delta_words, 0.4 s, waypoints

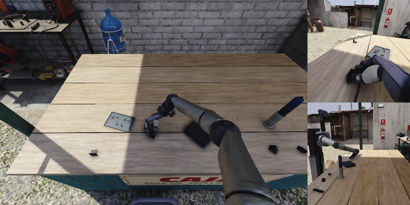R -16 621 316, -8 72 -69, -99 0 12, 0, tips 12 35 104, 20 45 105, 5 45 105, -9 34 54. Base. Head 0 50. Camera 640, 0 77 64, 100 0 0

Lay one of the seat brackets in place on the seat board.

R left 1 up 11 near 2 tipaway 13 ccw 6 tipright 1t502513495i498494497m500495498r500500497 B500500500
